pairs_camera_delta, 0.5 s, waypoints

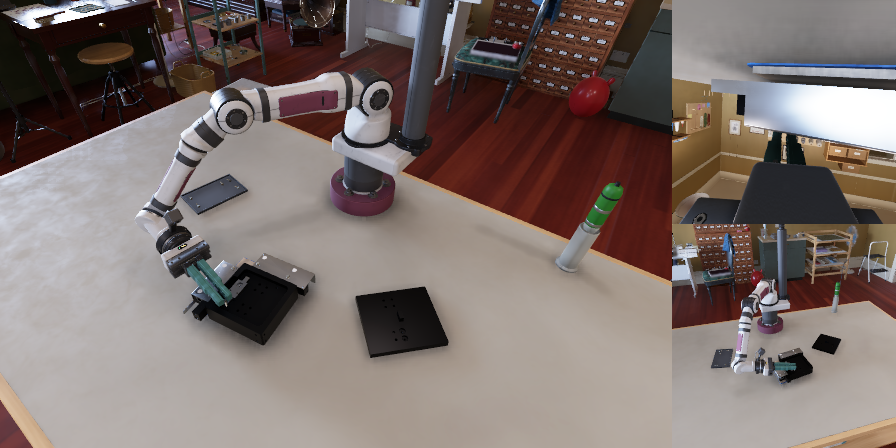R -209 132 704, 70 59 -41, 71 -47 53, 6. Camera 652, 1 -73 -68

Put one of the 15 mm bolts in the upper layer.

position x=+0 y=+6 z=+6 rotation rx=+0.0 ry=+0.3 rz=+0.3 grip=-6
